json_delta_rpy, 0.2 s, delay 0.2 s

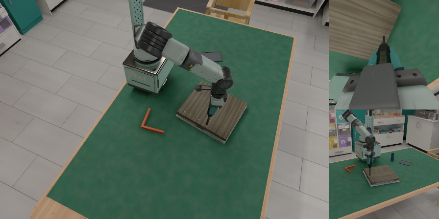R 423 -183 194, -3 -1 -100, 35 -94 0, 34. Camera 463 -848 1108, -23 51 -83, 91 41 0

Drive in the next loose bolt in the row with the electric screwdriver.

{"arm": {"position": {"x": -0.3, "y": -0.1, "z": -0.3}, "grip": 0.26}}
